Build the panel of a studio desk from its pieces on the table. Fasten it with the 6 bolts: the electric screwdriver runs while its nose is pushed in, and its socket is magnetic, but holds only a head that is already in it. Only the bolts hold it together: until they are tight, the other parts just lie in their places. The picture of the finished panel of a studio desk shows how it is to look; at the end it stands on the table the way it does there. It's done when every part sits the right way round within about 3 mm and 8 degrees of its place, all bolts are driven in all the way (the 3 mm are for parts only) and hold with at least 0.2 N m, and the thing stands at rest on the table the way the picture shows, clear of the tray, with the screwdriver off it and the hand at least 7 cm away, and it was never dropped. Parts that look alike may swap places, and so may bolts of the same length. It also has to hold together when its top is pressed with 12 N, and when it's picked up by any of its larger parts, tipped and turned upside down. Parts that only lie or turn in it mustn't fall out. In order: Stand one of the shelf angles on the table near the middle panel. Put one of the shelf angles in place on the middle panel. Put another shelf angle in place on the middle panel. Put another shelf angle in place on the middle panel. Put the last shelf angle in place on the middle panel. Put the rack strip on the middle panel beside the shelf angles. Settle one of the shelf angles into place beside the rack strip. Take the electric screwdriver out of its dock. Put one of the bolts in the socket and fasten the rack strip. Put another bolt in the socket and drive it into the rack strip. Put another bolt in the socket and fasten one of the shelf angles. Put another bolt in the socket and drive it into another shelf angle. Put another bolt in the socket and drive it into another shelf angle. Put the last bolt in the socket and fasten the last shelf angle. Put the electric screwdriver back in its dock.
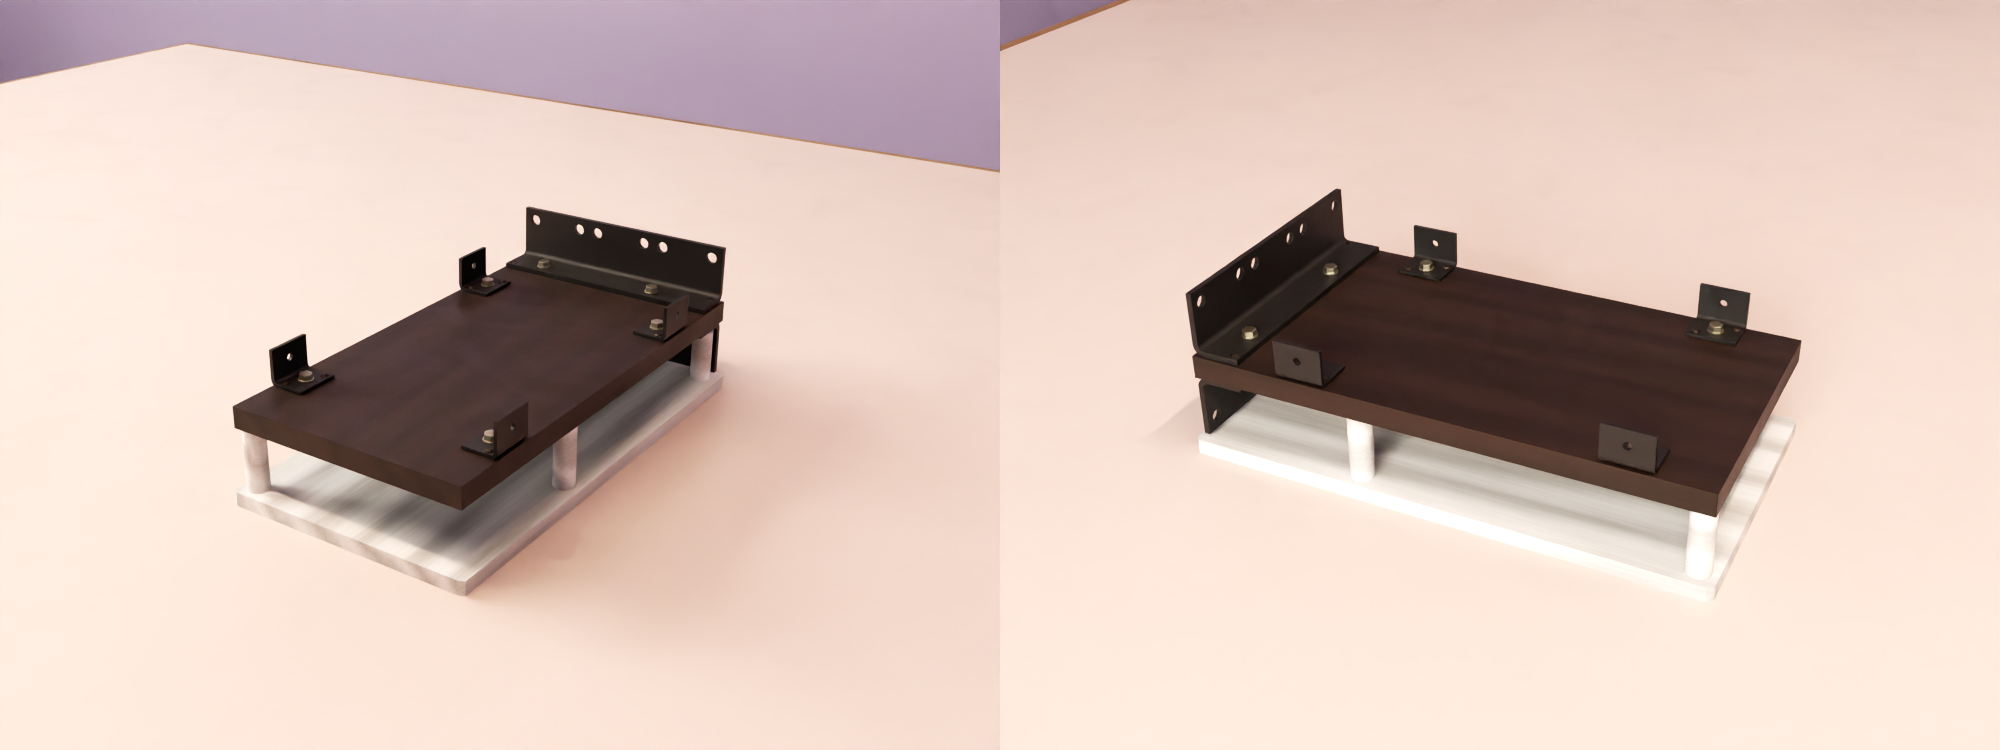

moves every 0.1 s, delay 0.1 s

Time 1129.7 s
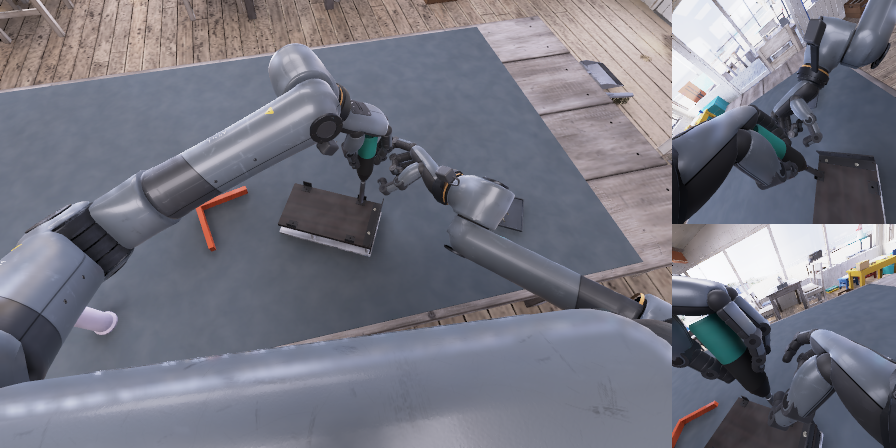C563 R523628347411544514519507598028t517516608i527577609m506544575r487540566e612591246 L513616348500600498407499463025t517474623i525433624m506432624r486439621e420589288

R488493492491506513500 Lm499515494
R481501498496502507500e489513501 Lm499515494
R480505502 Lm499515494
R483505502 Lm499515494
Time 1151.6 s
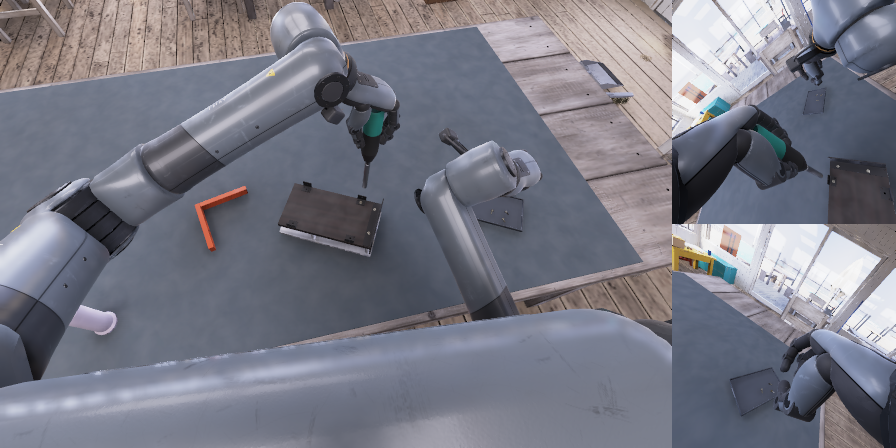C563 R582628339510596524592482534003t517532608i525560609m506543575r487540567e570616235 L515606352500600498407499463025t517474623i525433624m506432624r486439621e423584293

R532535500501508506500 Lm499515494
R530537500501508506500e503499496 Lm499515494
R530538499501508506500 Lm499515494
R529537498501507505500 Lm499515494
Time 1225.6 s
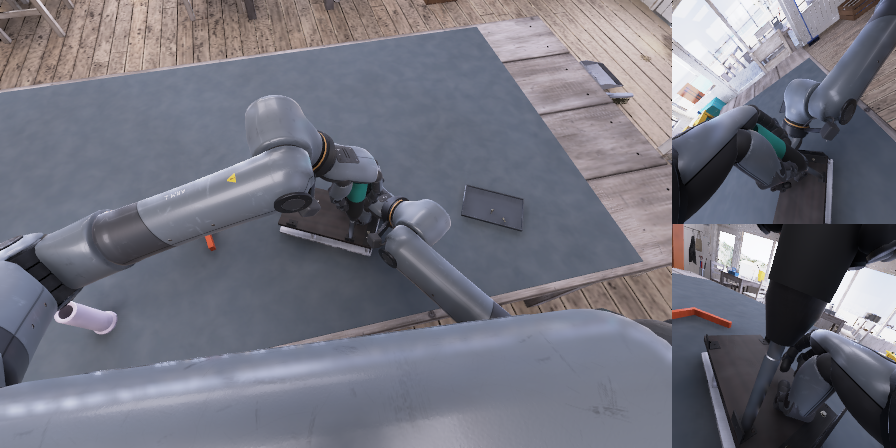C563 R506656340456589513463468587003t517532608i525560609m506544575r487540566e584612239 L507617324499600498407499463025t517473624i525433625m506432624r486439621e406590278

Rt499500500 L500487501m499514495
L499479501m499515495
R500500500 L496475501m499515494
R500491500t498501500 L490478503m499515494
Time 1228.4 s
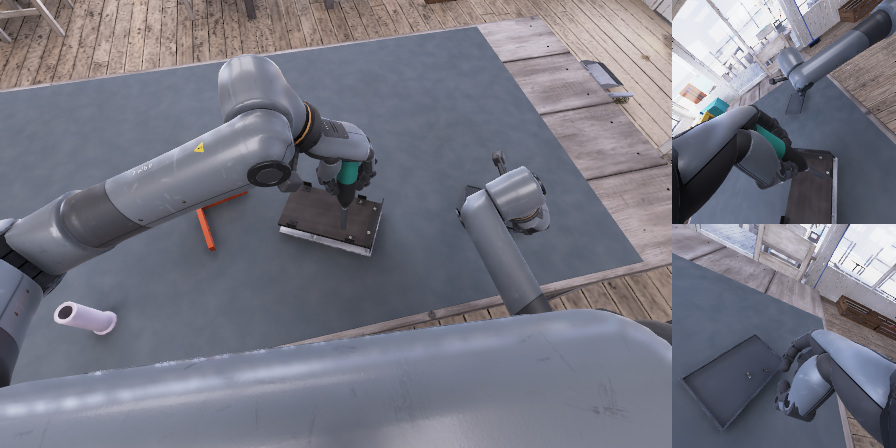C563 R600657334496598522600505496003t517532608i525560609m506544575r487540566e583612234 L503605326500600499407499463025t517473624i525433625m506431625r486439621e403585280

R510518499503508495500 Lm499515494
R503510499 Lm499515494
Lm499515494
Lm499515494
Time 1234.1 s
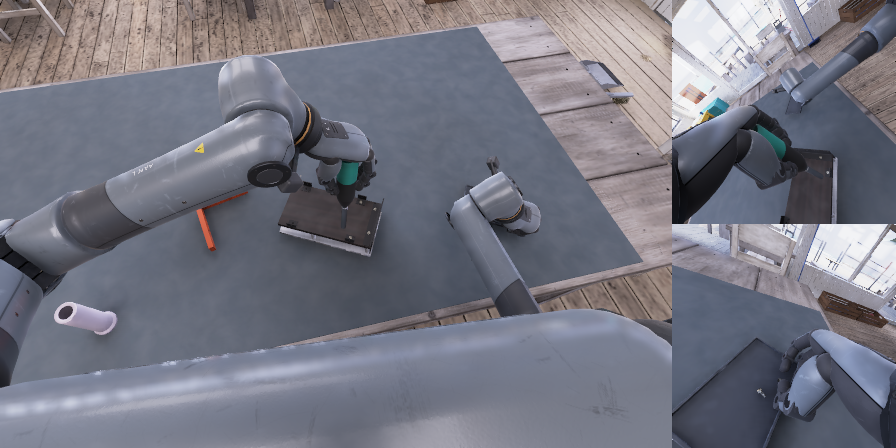C563 R604667340505597525599499483003t517532608i525560609m506544575r487540566e580614242 L503605325500600498407499463025t517474624i525433625m506431624r486439621e403585280

Lm499515494
Lm499515494
Lm499515494
Lm499515494
Lm499515494
Lm499515494
Lm499515494
Lm499515494
Lt506462484m499515494
Lm499515494
R500500500 Lm499515494
R500501500 Lm499515494
R501502500 Lm499515494
R501502500 Lm499515494
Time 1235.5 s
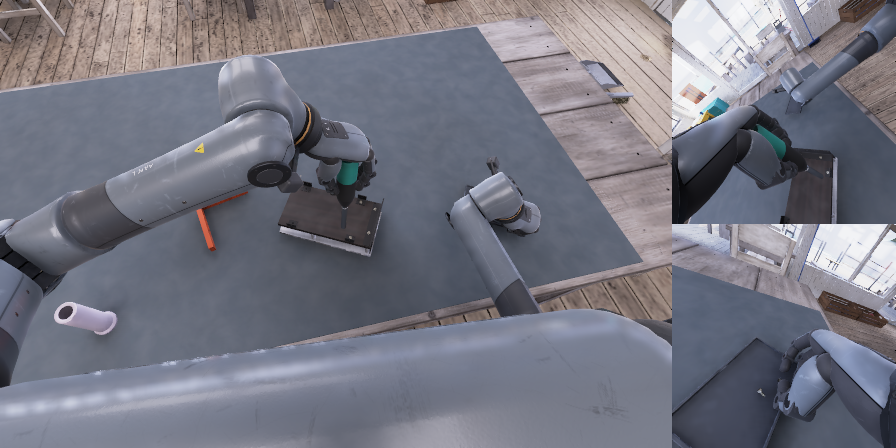C563 R604668340505597525599499483003t517532608i525560609m506544575r487540566e580614242 L503605326500600498407499463025t517474624i525433625m506432624r486439621e403585280

R500502500 Lm499515494
R500502500 Lm499515494
R500502500 Lm499515494
Lm499515494
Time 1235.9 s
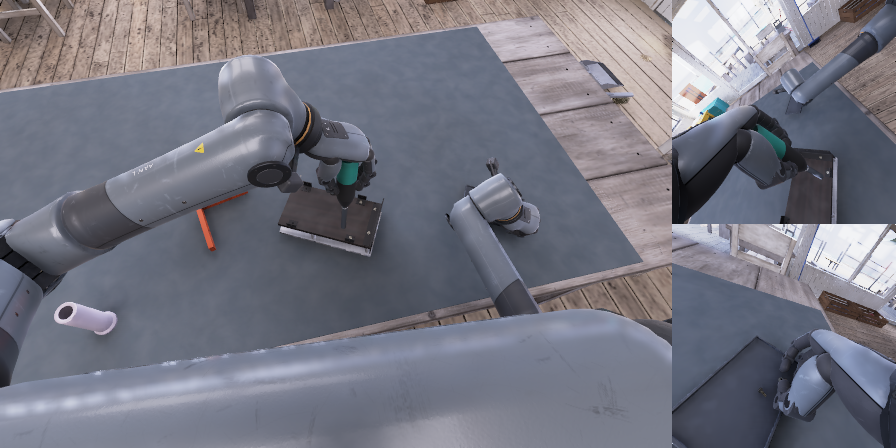C563 R605669340505597525599499483003t517532607i525560609m506544575r487540566e580614243 L503605326500600498407499463025t517474624i525433625m506432624r486439621e403585280

R500502500 Lm499515494
R500503500 Lm499515494
R500500500 Lm499515494
Lm499515494
Lm499515494
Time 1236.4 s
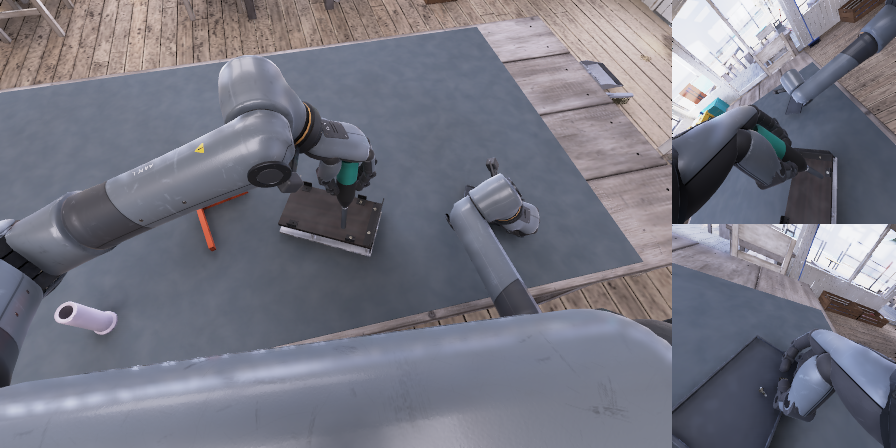C563 R605669340505597525599499483003t517533607i525560609m506544575r487540566e580614243 L503605326500600498407499463025t517474624i525433625m506432624r486439621e403585280

Lm499515494
Lm499515494
Lm499515494
Rt500502500i500498500 Lm499515494
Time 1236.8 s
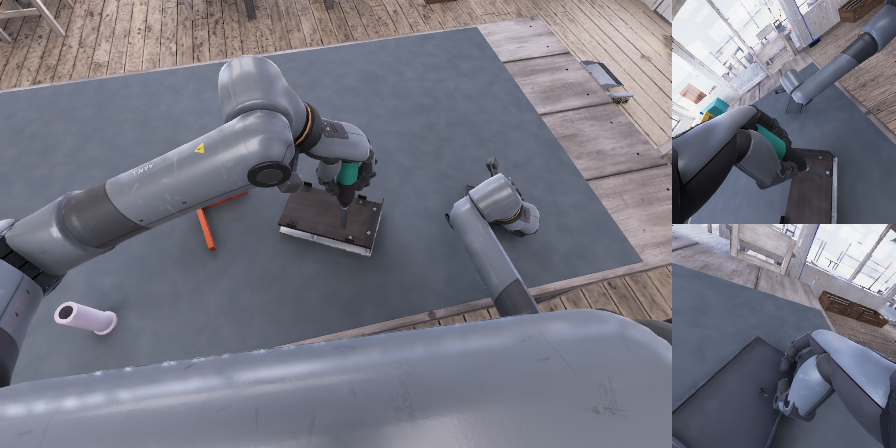C563 R605669340505597525599499483003t518533607i525560609m506544575r487540566e580614243 L503605326500600498407499463025t517474624i525433625m506432624r486439621e403585280

Rt500504500i500495500 Lm499515494
Rt500504500 Lm499515494
Rt500504500i500495500 Lm499515494
Ri500495500 Lm499515494
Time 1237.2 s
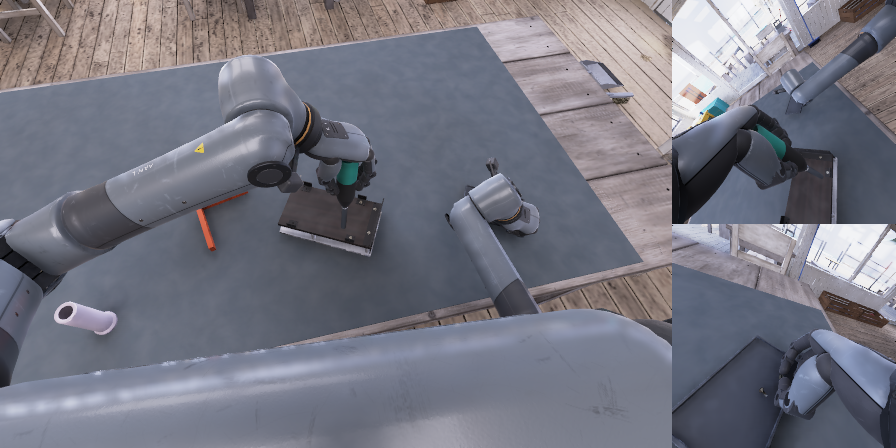C563 R605669340505597525599499483000t518536607i525555609m506544575r487540566e580614243 L503605326500600498407499463025t517474624i525433625m506432624r486439621e403585280

Rt500503500 Lm499515494
Rt500500499i500499499 Lm499515494
Rt500501499m500500497r500500498 Lm499515494
R500501499r500500497 Lm499515494
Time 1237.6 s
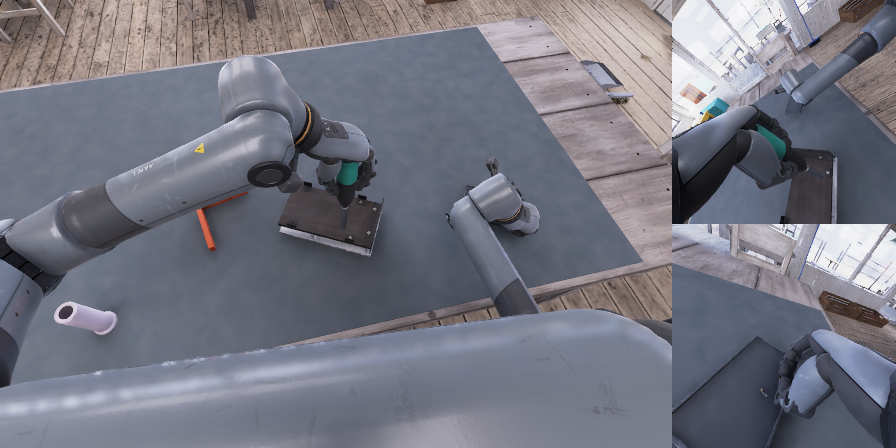C563 R605669340505597525599499483000t518537607i524553609m506544574r487540566e580614243 L503605326500600498407499463025t517474624i525433625m506432624r486439621e403585280

Rt500503499i500498499m500500497 Lm499515494
Rm500500497r500500497 Lm499515494
Rr500501498 Lm499515494
Rm500500498r500501498 Lm499515494
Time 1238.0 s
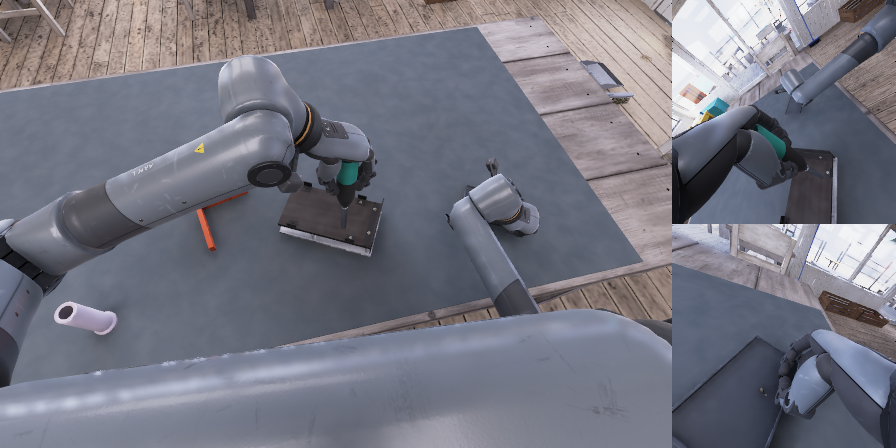C563 R605669340505597525599499483000t517537607i524553609m506544570r487541562e580614242 L503605326500600498407499463025t517474624i525433625m506432624r486439621e403585280

Re473508500 Lm499515494
Rt501504498i500496498m500500498r500500499 Lm499515494
Ri500495498m500500497r500501497 Lm499515494
Rm500500497 Lm499515494
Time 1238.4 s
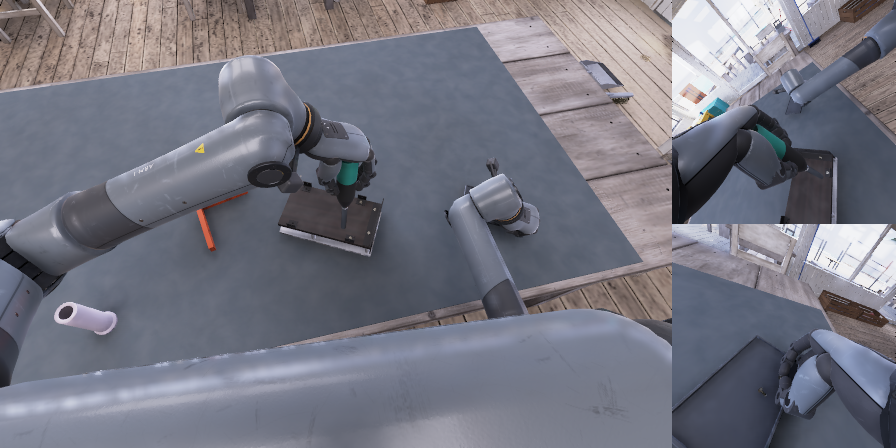C563 R605669340505597525599499483000t517537607i524553609m506544568r487541560e573616242 L503605326500600498407499463025t517474624i525433625m506432624r486439621e404585280

Rm500500497 Lm499515494
Rr500501498 Lm499515494
Rt501505498m500501498 Lm499515494
Lm499515494
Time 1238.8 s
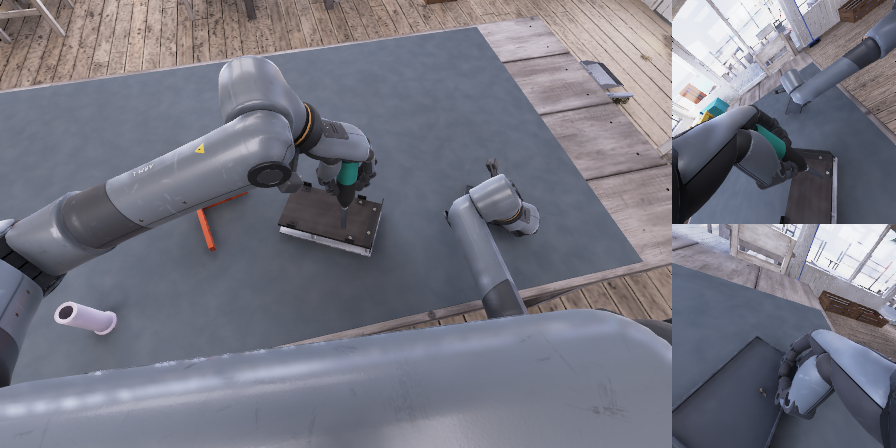C563 R605669340505597525599499483000t517537607i524552609m506544565r486543557e573616242 L503605326500600498407499463025t517474624i525433625m506432624r486439621e403585280

Rr500500499 Lm499515494
Rm500500499 Lm499515494
Lm499515494
Lm499515494
Lm499515494
Lm499515494
Lm499515494
Lm499515494
Lm499515494
Lm499515495
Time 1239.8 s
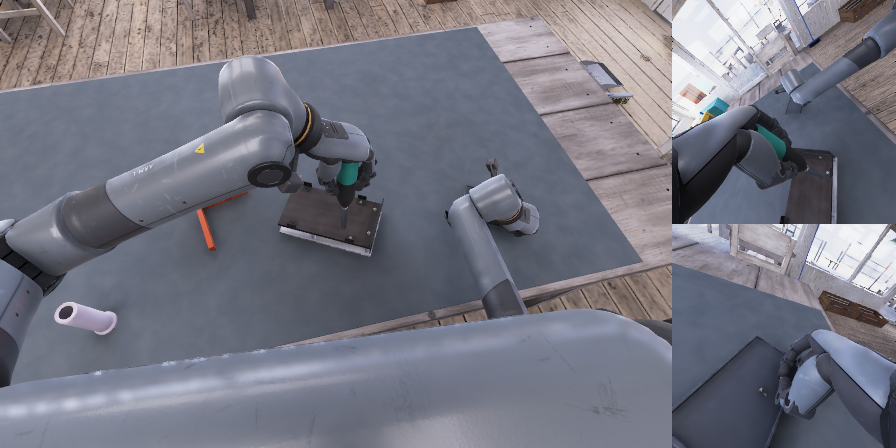C563 R605669340505597525599499483000t517537607i524552609m506545563r486543557e573616242 L503605326500600498407499463025t517474624i525433625m506432624r486439621e403585280

Lm499515495
Lm499515494
Lm499515494
Lm499515494
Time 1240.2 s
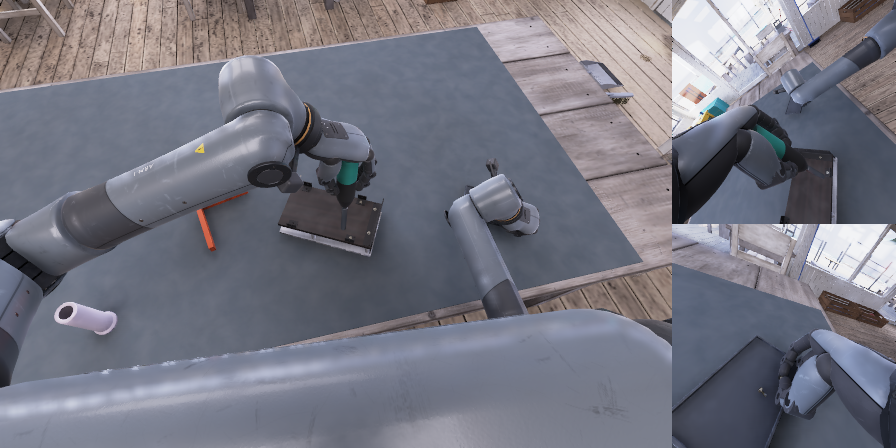C563 R605669340505597525599499483000t517537607i524552609m506545563r486543557e573616242 L503605326500600498407499463025t517473624i525433625m506431625r486439621e403585280

Lm499515494
Lm499515494
Lm499515494
Lm499515494
Lm499515494
Lm499515494
Lm499515494
Lm499515494
Lm499515494
Lm499515494
Lm499515494
Lm499515494
Lm499515494
Lm499515494
Lm499515494
Lm499515494
Lm499515494
Lm499515494
Lm499515494
Lm499515494
Lm499515494
Lm499515494
Lm499515494
Lm499515494
Lm499515494
Lm499515494
Lm499515494
Lm499515494
Lm499515494
Lm499515494
Lm499515494
Rt502505498 Lm499515494
Lm499515494
Lm499515494
Lm499515494
Lm499515494
